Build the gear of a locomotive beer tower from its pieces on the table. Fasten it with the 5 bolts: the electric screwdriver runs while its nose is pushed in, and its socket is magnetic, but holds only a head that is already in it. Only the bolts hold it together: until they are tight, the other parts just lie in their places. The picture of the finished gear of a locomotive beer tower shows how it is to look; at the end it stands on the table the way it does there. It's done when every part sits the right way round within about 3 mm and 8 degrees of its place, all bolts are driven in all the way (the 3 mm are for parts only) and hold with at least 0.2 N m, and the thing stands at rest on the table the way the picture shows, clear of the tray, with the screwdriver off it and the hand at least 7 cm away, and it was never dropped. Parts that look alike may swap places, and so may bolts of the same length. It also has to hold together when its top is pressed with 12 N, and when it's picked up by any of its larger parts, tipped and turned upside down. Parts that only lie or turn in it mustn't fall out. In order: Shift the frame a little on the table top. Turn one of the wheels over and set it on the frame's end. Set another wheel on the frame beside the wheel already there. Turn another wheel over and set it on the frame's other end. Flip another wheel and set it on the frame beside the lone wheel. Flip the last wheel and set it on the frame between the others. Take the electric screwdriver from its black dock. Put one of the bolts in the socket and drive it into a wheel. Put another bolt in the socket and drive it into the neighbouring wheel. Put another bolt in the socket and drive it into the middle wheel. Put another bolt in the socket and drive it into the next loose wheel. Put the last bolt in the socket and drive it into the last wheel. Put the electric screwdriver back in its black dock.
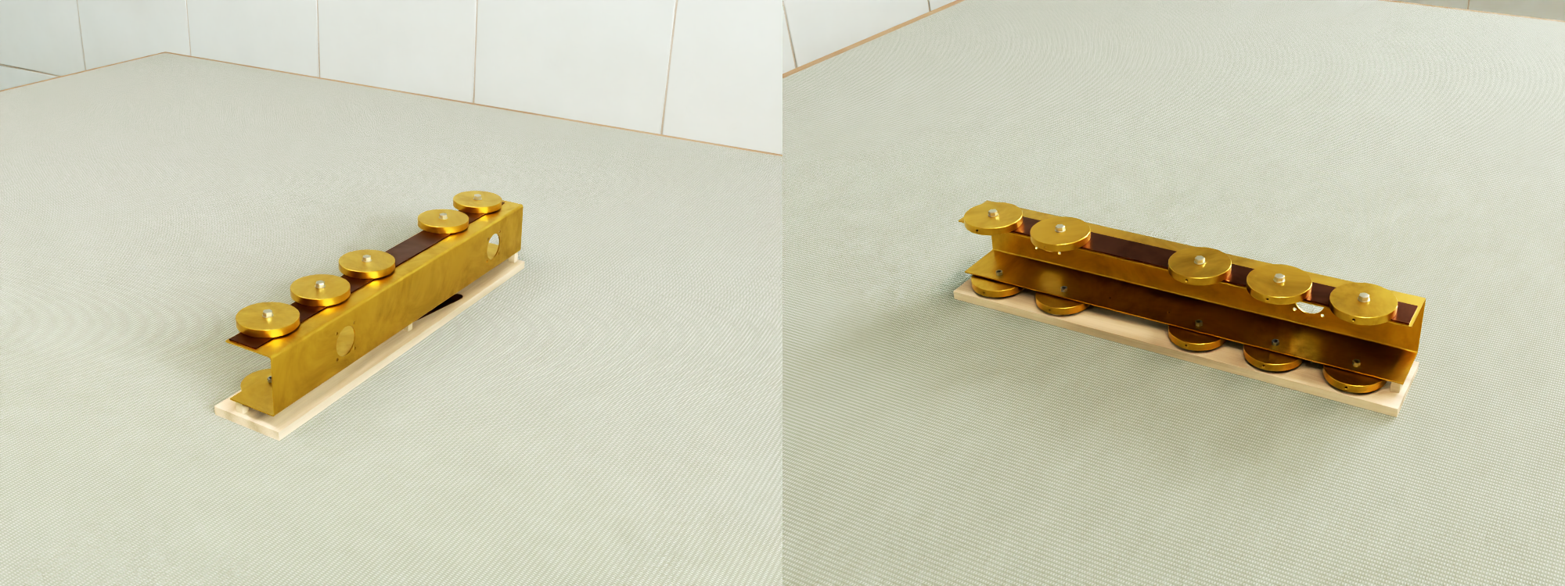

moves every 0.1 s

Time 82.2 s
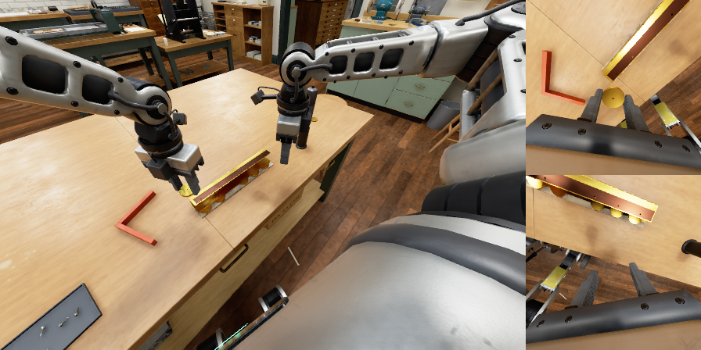C548 R516582342500600500523500597056e585517323 L455587315500600500596500473038e430490262 E468548

hold
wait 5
E501500
E514500
E540500
E574500
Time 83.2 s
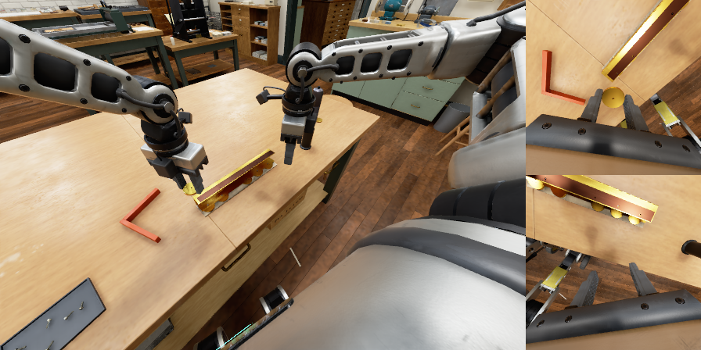C548 R522582341500600500528500596056e590516319 L459587317499600500595500468038e431490265 E471548

E604500
E623500
E625500
E610500
E579500
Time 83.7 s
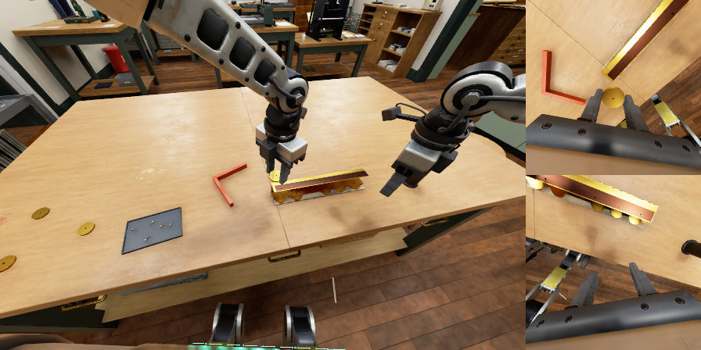C548 R580582310500600500577500564056e624516253 L515587325499600500560500420038e463490298 E505548

hold
hold
hold
hold
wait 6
L500501500
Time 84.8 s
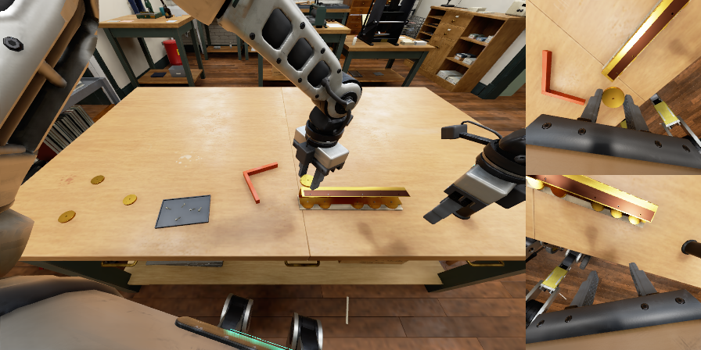C548 R591582296500600500586500551056e626516234 L529587322499600500547500412038e474490303 E514548

L500505500
L500510500e499509506
L500516500e498515511
L500521500500501500500e498518512
L500522501e498519512
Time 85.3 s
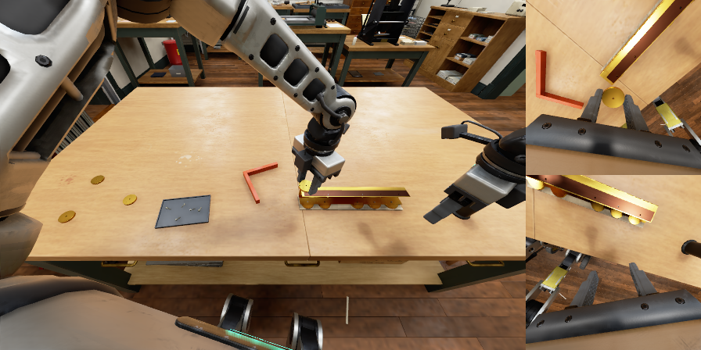C548 R591582296500600501586500551056e626516234 L529594322499600500547500412038e474496307 E514548

L500520501e498518511
L500513501
L501507500e498508504
hold
hold
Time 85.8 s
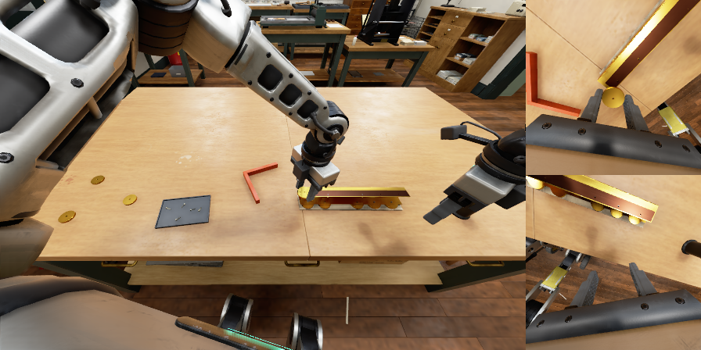C548 R591582296500600500586500551056e626516234 L529600322499600500546500411038e473502310 E514548

hold
hold
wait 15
L502501500
L504502501e499507503
L508502503
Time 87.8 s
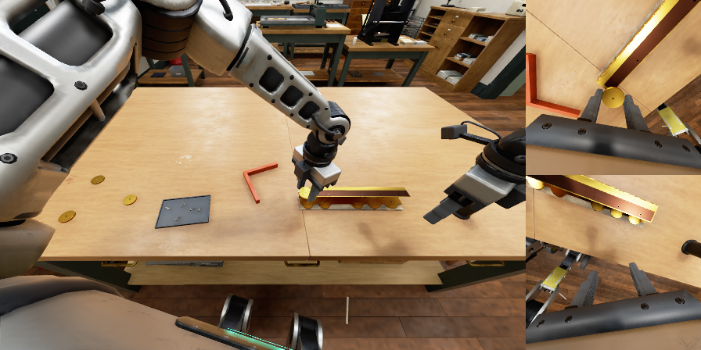C548 R591582296500600500586500551056e626516234 L530600322499600500546501411038e473503311 E514548

L511503505e503513504
L511505504500501500500
L509506504
L506506502e501511503
L503506501
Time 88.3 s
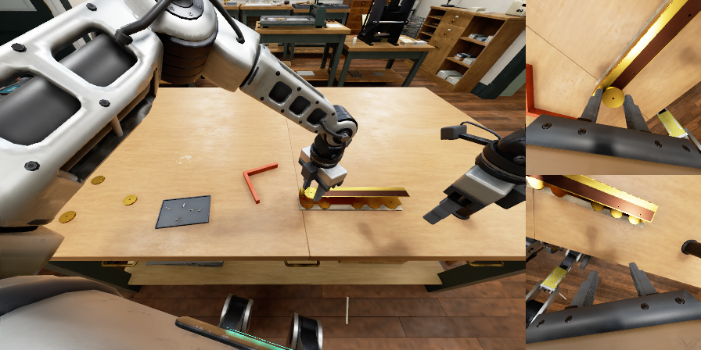C548 R591583296500600501586500551056e626517234 L535604324499600500546500411038e475510312 E514548

L501505501
L500503500
L500501500
L500500500500500499514
L500500500500500500506
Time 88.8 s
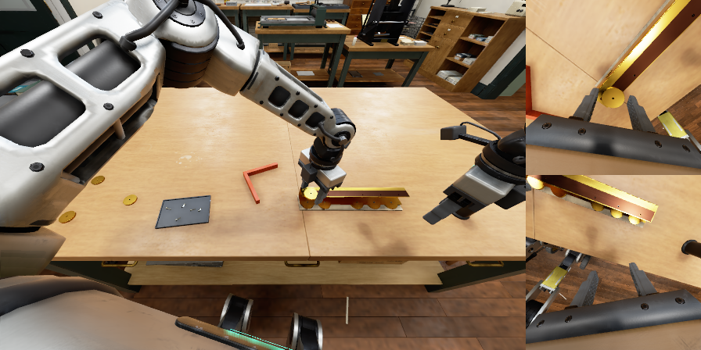C548 R591583296500600500586500551056e626517234 L535605324500600500546500411047e475512313 E514548

L500500500500500500500
hold
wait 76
L500499500
L500496500
L499491500
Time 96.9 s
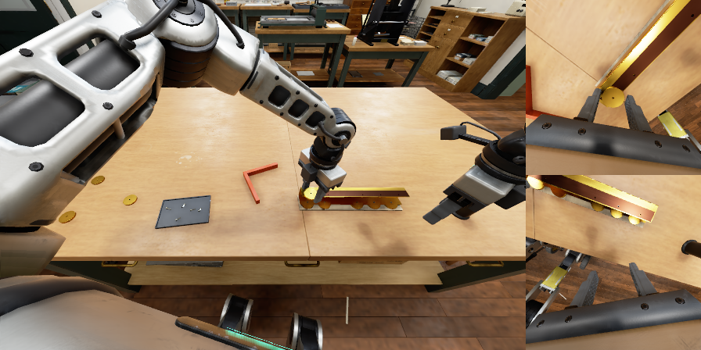C548 R591583296500600500586500551056e626517234 L535604324500600500546500411044e475511313 E514548

L497485500
L493481500500499500500
L484482502500498500500
L474486504500497500504
L464492505500495500500
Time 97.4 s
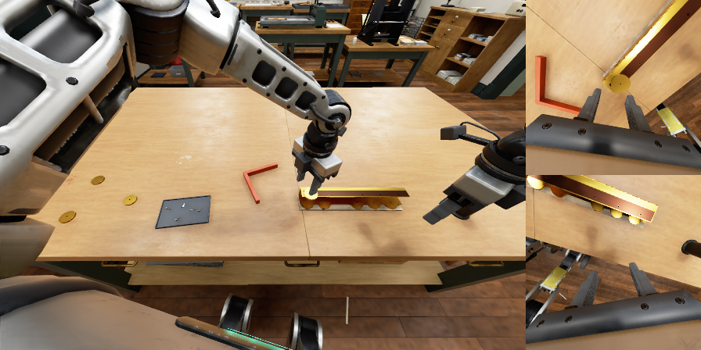C548 R591583296500600500586500551056e626517234 L528596325500600500548500412047e467504313 E514548

L457498506499494500500e462492505
L453502508499494500500e456501507
L452503509500494501500e452506507
L452503508500494501500e450510505
L452502507500494500500e449511501
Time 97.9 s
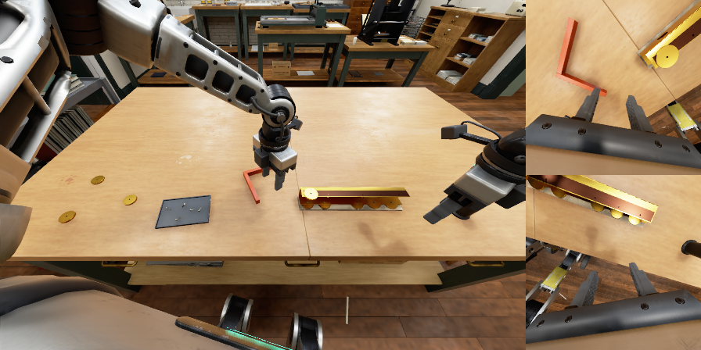C548 R591582296500600501586500551056e626517234 L504596329500600500558500418048e443504316 E514548

L452502507500493500500e449514497
L452503507500493501500e451515494
L452504507500494501500e451518490
L452503508500494500500
L451502508499494500500e453518483
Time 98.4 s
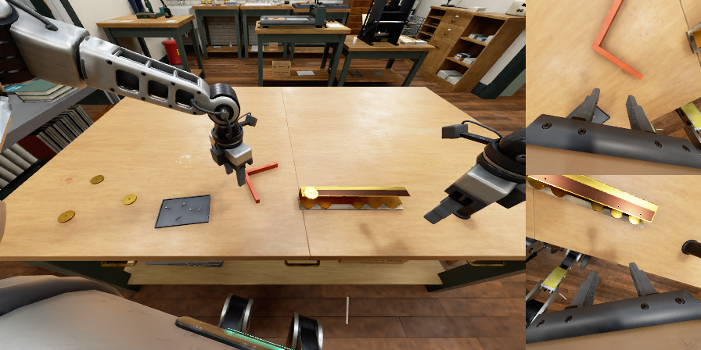C548 R591582296500600500586500551056e626516234 L478596333500600500567500426048e416511311 E514548

L451501509500494501505
L450503508500493501500
L451503507500493500500e464514475
L451502506500494500497
L452502505500494500500
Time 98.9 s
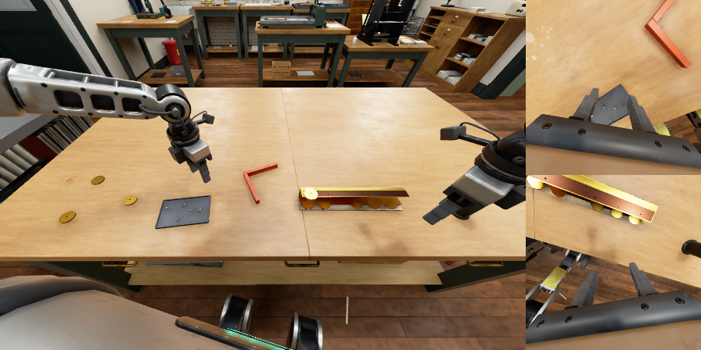C548 R591583296500600500586500551056e626517234 L452598337500600500575500434050e395520299 E514548

L453501507500494501500e474514474
L453501508500494501500
L452502508500493500500
L452502508500493500500
L451502507500494501505
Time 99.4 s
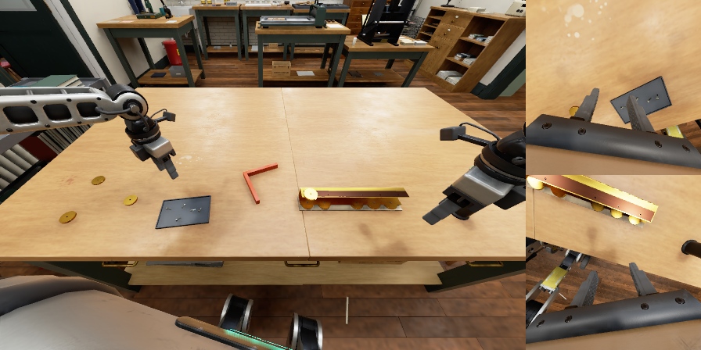C548 R591583296500600501586500551056e626517234 L426599341500600500583500444050e384526286 E514548

L451502507500494501503
L451502508500494500500
L452501508500494500500
L451500508500494501500
L451500508500493501500
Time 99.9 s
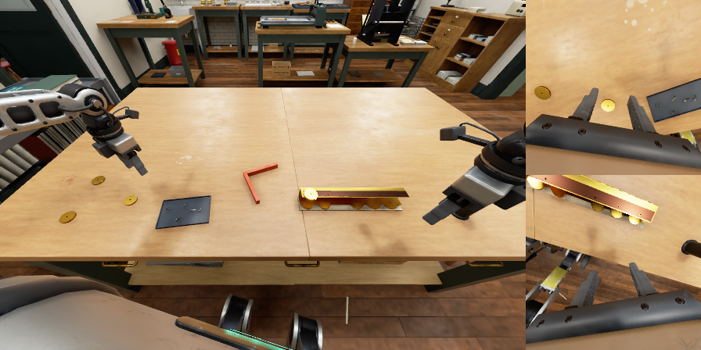C548 R591583296500600500586500551056e626517234 L400600345500600499588500453053e379529278 E514548

L451501507500493500500
L452502507500494500500
L452502507501494500505
L453502507501494501503
L454502507500494501500
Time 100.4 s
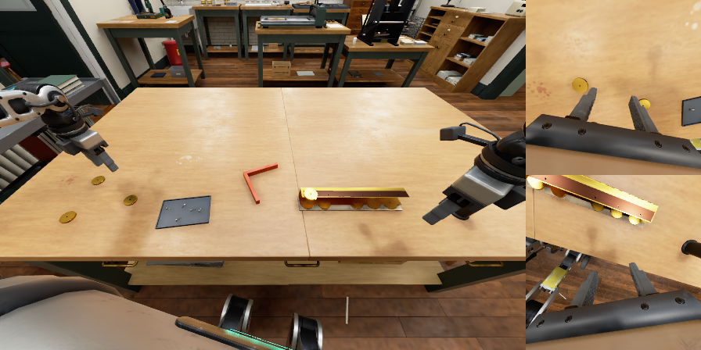C548 R591583296500600501586500551056e626517234 L374601349500600500593500464056e380530279 E514548

L457505507500494501500
L465511505500495500500e510501519
Re500502500 L475517504500497500500
L485521502e509507514
L493522500
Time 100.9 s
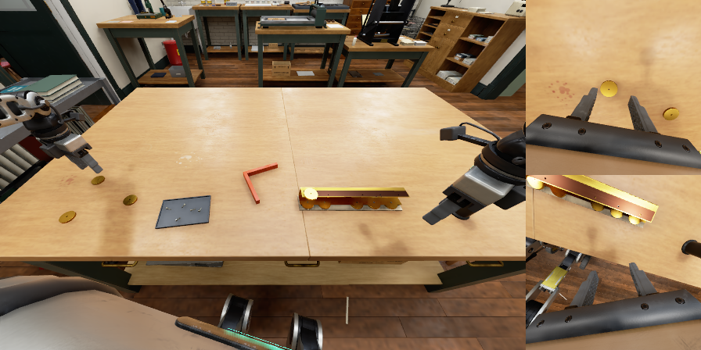C548 R591583296500600500586500551056e626517234 L358608351501600499596499471056e385532288 E514548

L498516500
L499511500
L500505500
hold
hold
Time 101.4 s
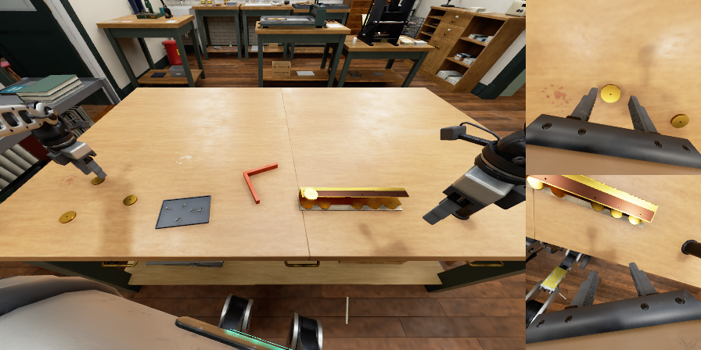C548 R591583296500600501586500551056e626517234 L357613351500600499596499471056e386534290 E514548

hold
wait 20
L499501499
L498503498500499500503
L497506497
L497509497500500500497
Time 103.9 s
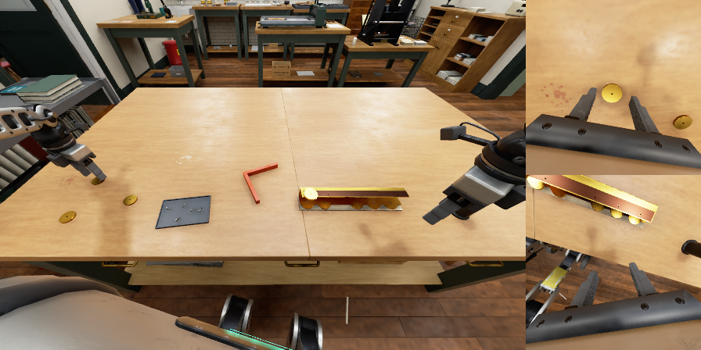C548 R591583296500600500586500551056e626517234 L356615350500600499596499472059e386535289 E514548

L498511498
L499511499
L499509500
L500506500
L500503500
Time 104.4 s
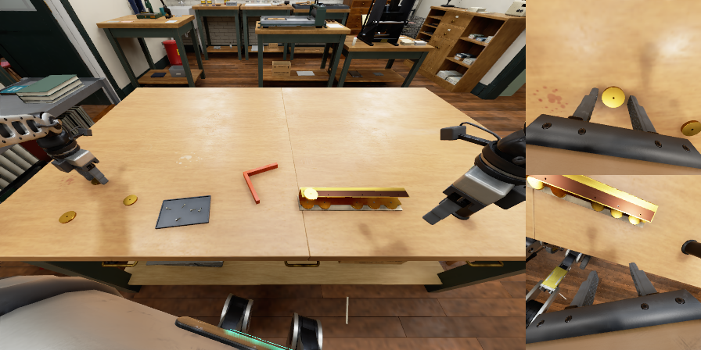C548 R591583296500600500586500551056e626517234 L356619350500600499596500471053e387537291 E514548

L500501500500500500460
L500501500500500500460
L500501500500500500460
L500501500500500500490
L500501500500500500490
L500501500500500500490
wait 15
L500499500
L500495500
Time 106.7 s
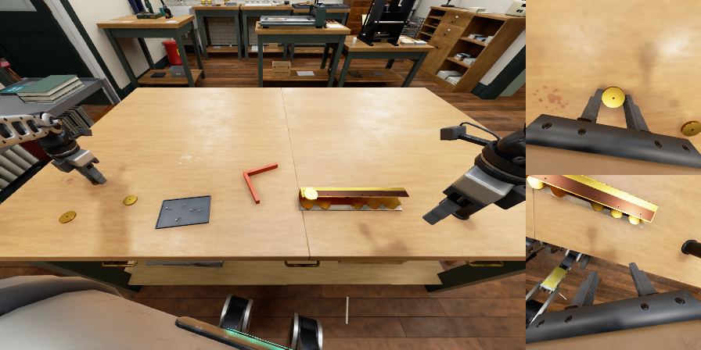C548 R591583296500600500586500551056e626517234 L356619350500600500596500471038e387537291 E514548

L500487500
L501476499
L502468499
L505465499500501500500
L510467499500503500500
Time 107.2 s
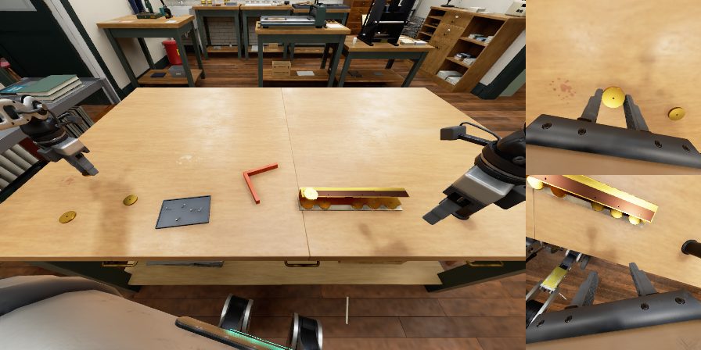C548 R591583296500600500586500551056e626517234 L357606350500600500596500471038e383531285 E514548

L519474498500506500500
L530483497500508500500
L540491496499511500500
L546495494499513500500
L548497493500513499500
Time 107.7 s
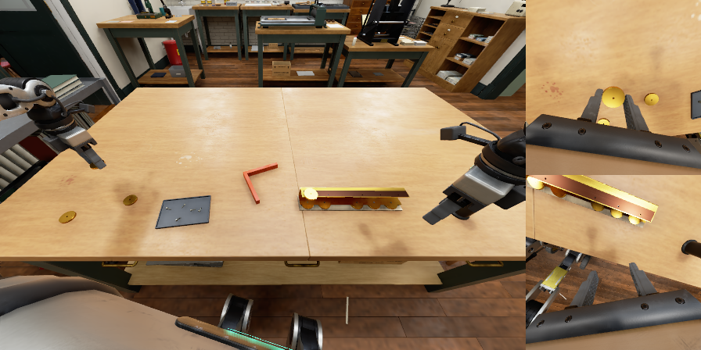C548 R591583296500600500586500551056e626517234 L374598348499600500589501455038e379530277 E514548

L549498494500513499500
L549499494500514499500
L549499495500514500500
L548498494499513499500
L548499495499514499500
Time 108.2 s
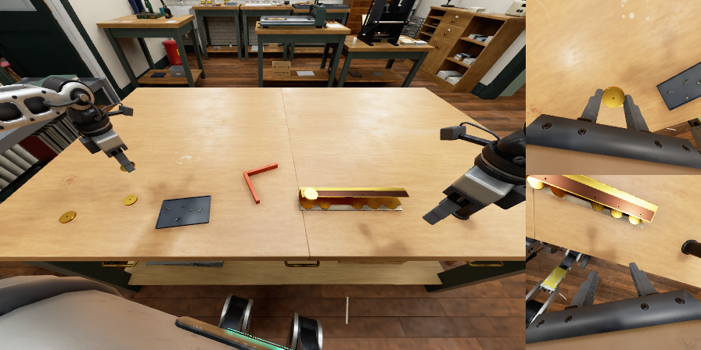C548 R591583296500600500586500551056e626517234 L400597344499600500576500434038e379530276 E514548

L550500495500514500500
L551500495500513500500
L550500495500513499500e510493519
Re500501500 L548500494500514499500
L549500493500514500500e514492522
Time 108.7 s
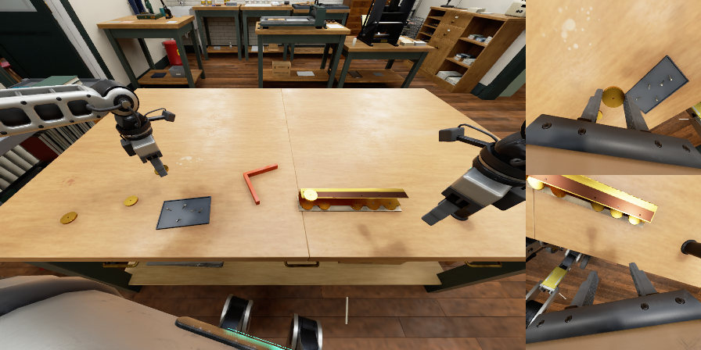C548 R591583296500600501586500551056e626517234 L426597341500600500556500417038e383528285 E514548

Re500503499 L549499493500513500500
L550497494500513499500e520490526
Re500503500 L549499494499514500500
L549497495500514500500e527490527
Re500504499 L548500493500513500500
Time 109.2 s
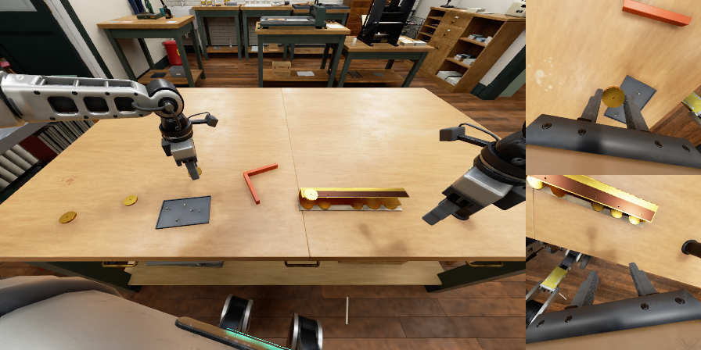C548 R591582296500600500586500551056e626517234 L453596338499600500534500406038e395523299 E514548

L548498494500513499500
L548501493500514499500
L549502493500514500500
L550499493500513500500
L549498494500513499500
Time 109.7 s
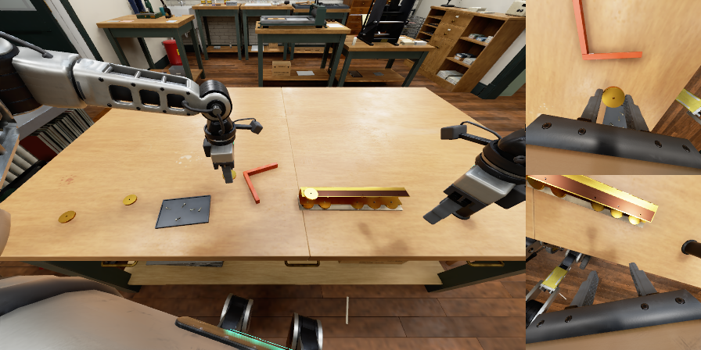C548 R591582296500600500586500551056e626517234 L479596334499600500509500400038e414521312 E514548

L549498495500514499500
L549498494500514500500
L549498494500514500500e544498512
L549500494500513499500
L549501494500513499500
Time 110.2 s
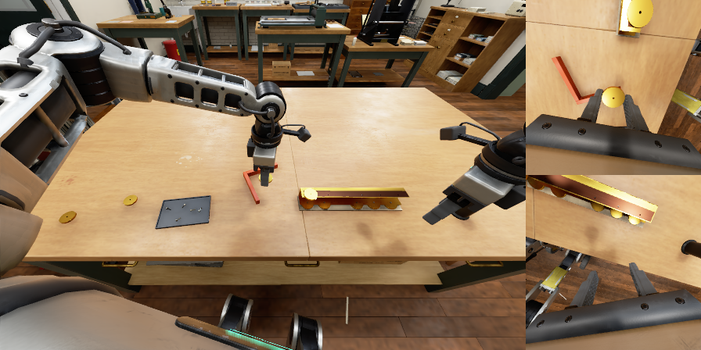C548 R591583296500600501586500551056e626517234 L505596331499600500484499401038e437522320 E514548

L548501495500514500500
L548499495501514500500
L548499494501513499500
L547499494500513499500
L543501495500512500500
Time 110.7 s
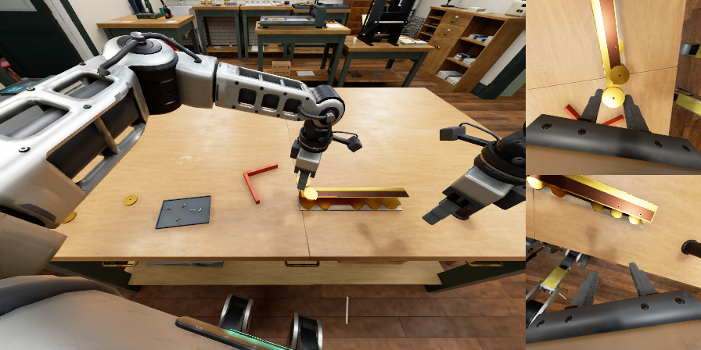C548 R591583296500600500586500551056e626517234 L531596328499600500460499408038e461525319 E514548

L536505497500510500500
L526509498501507499500
L515510499501504499500
L506509500
L502507500
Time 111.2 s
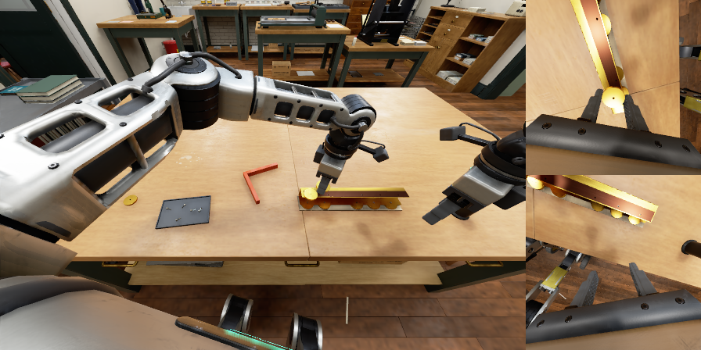C548 R591583296500600500586500551056e626517234 L543600327500600500450500414038e474529316 E514548

hold
hold
hold
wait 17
L502501499
L505502497
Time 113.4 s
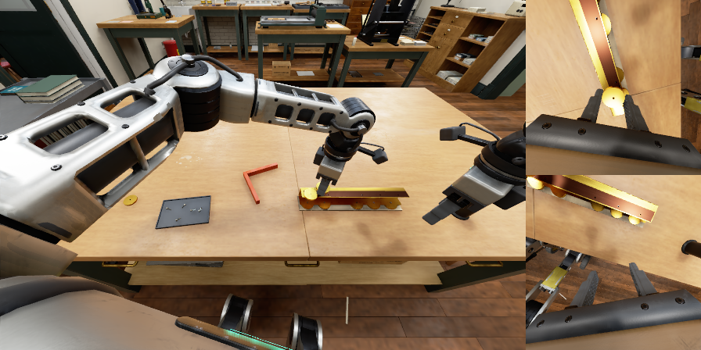C548 R591583296500600500586500551056e626517234 L543601327500600500450500414038e474530316 E514548

L508503495
L509504495
L508506495
L506507497
L503507498
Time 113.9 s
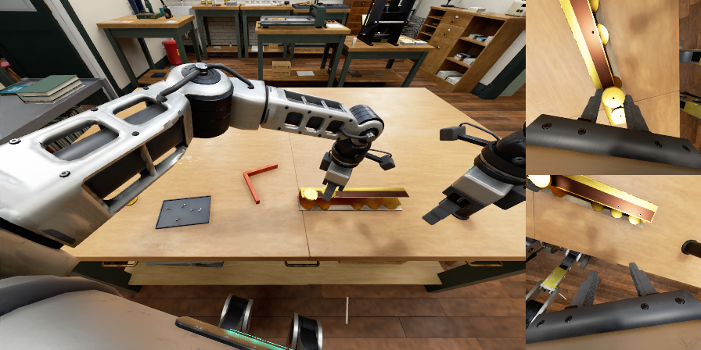C548 R591583296500600500586500551056e626517234 L547603324500600500450500414038e478532314 E514548

L502506499
L501504500
L500502500
hold
L500501500500500500515
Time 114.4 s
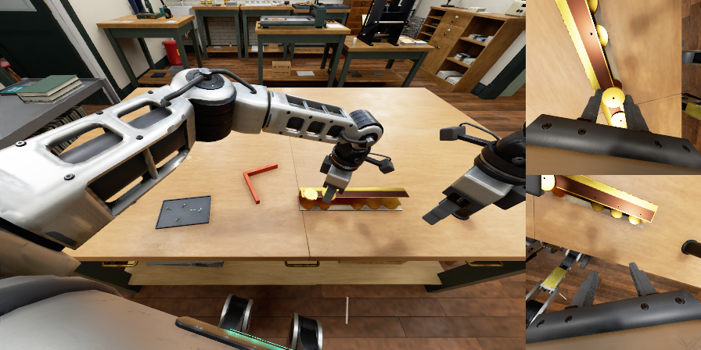C548 R591583296500600500586500551056e626517234 L548605324500600500450500414038e479533314 E514548

L500501500500500500506
hold
hold
hold
L500500499499500500500
hold
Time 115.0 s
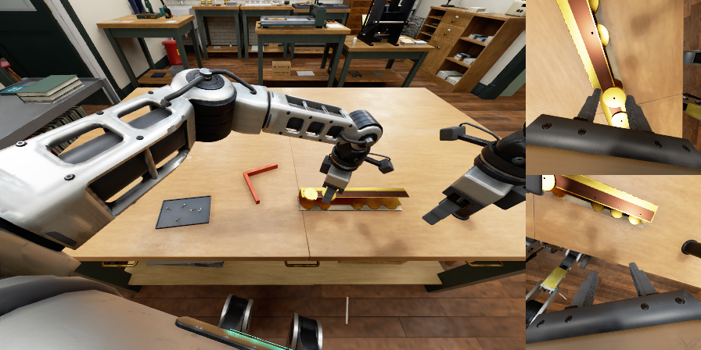C548 R591583296500600500586500551056e626517234 L548605324500600500450500413044e479533313 E514548

hold
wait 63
L500498499
L500495499
L499490498500500500500
L497484500
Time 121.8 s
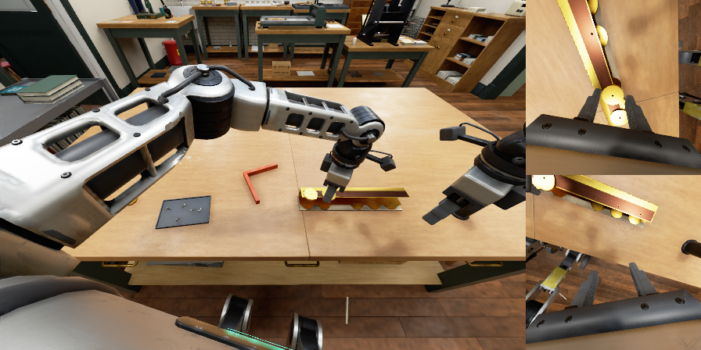C548 R591583296500600500586500551056e626517234 L547602324500600500450500413044e478532314 E514548

L492480500500498500500
L481482500500497500500
L470487500500495500504
L461493499500493500500e462486511
L455498498500492500500
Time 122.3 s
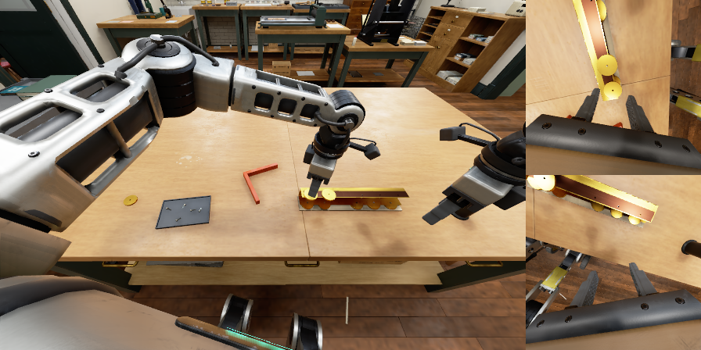C548 R591583296500600500586500551056e626517234 L533596324500600501458501409048e465525318 E514548

L452501498499492500500
L451502498499492501500
L451502497500491501500
L452503496500491501500
L452503497499492500500
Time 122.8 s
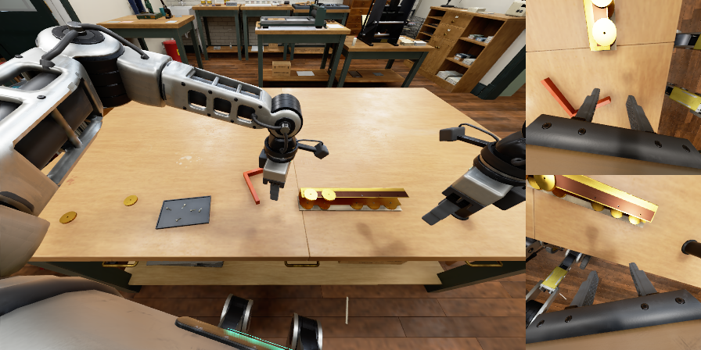C548 R591583296500600500586500551056e626517234 L507597322500600501473500404048e441522320 E514548

L451503498499492500500
L451504498500491501500e455497488
L452504497500491501500
L452502497499492501500
L450501497500492500504
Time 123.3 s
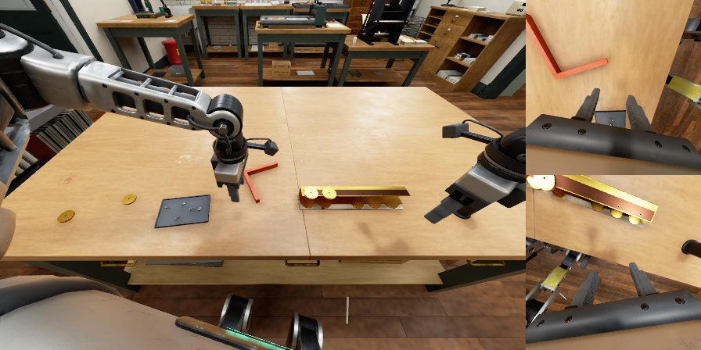C548 R591582296500600500586500551056e626517234 L481597321500600500488500401049e415520313 E514548

L450501497500492500500
L451501497500491501500e457502471
L452502498500491501500
L452503498500492500500
L451502499499492500500
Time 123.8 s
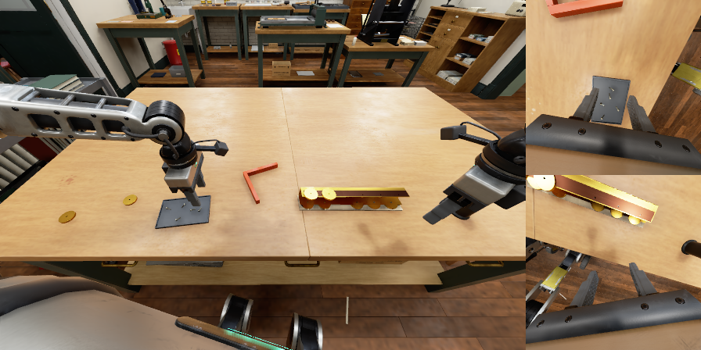C548 R591583296500600500586500551056e626517234 L455598319501600500504500400052e392524296 E514548

L451501499499492501500
L452501499500491501500
L453501498500491501500
L452500498500492501500
L451501498500492500500
